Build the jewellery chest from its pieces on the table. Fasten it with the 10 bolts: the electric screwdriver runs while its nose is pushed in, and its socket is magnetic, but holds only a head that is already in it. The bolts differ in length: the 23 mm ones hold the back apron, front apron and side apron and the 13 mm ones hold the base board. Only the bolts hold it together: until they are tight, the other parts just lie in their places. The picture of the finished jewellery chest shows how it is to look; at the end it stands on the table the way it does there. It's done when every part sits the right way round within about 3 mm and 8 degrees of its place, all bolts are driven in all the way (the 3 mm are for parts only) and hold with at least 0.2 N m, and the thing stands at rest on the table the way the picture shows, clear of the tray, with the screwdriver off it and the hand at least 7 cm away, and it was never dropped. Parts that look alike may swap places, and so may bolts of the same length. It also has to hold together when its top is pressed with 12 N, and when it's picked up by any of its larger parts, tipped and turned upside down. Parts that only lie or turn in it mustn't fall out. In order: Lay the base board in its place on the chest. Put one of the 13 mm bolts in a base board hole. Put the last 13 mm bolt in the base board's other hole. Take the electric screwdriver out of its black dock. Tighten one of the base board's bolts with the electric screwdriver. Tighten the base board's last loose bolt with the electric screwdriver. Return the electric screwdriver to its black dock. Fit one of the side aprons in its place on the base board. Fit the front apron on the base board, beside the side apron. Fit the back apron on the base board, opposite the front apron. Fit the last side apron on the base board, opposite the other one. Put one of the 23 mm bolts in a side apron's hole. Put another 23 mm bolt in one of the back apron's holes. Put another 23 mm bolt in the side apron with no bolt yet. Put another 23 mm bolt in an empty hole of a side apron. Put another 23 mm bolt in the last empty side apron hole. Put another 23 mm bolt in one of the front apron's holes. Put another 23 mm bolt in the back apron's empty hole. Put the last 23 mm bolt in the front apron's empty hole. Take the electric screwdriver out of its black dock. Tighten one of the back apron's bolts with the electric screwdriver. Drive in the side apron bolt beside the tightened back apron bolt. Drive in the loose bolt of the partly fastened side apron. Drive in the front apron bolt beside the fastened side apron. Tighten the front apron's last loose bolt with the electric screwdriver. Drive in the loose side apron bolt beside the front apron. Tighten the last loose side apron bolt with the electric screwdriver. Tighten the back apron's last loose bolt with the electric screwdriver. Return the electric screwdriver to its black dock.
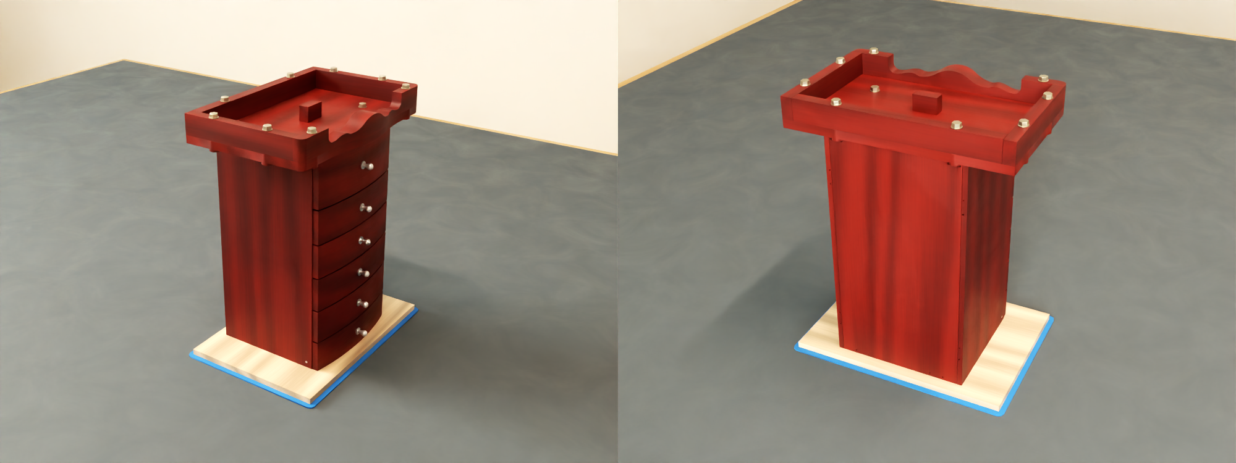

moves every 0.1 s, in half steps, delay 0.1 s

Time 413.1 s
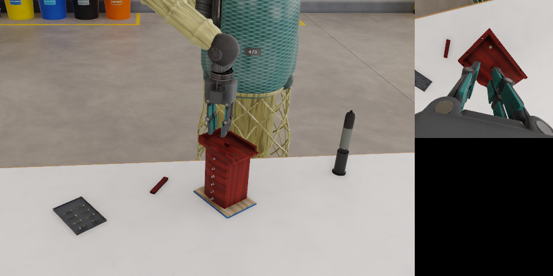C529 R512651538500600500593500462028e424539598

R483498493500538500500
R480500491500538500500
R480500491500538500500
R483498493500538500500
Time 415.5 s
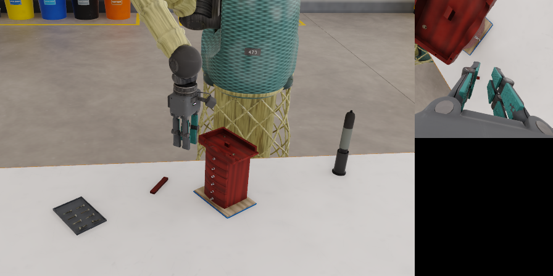C529 R489657528500600500449500414028e428528604

R489514496500538500500e513496494
R487516494500536500500
R487518494500536500500
R489516496500538502500
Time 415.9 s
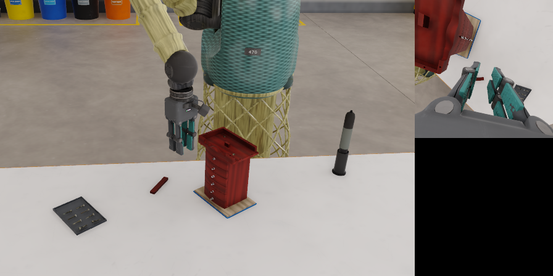C529 R486661527500600500427500431028e431527603

R493514497500538502500e519494491
R493516497500538500500
R491518495500536500500
R491518495500536500500
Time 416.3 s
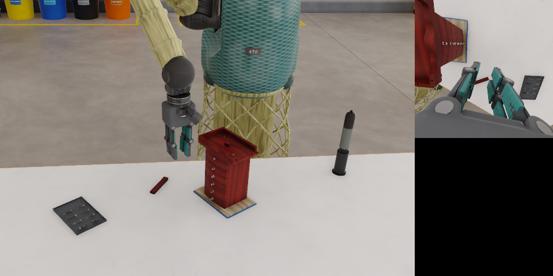C529 R484665526500600500411500455028e435526601

R493518497500538500500
R494518499500538500500
R493518497500538500500
R493518497498536500500e521498490
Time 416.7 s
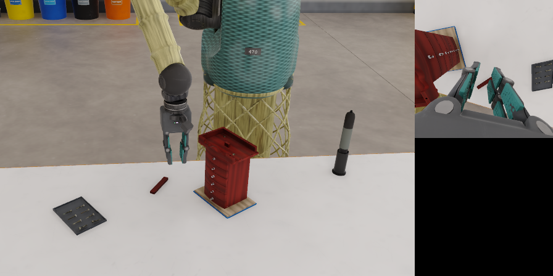C529 R482669525500600501402500482028e440525598

R494520499500536500500
R494520499500538500500
R493520497500538502500
R497518496500536500500
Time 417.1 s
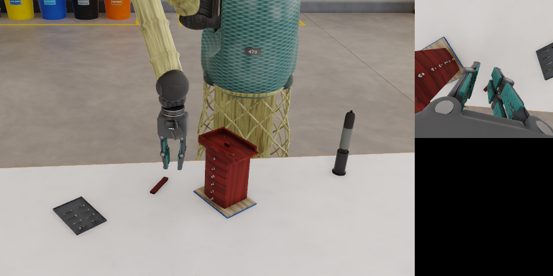C529 R481673525500600500401500510028e445525596

R498520498500538500500
R496520499500538500500e524502488
R496518499498536500500
R496518499498538500500
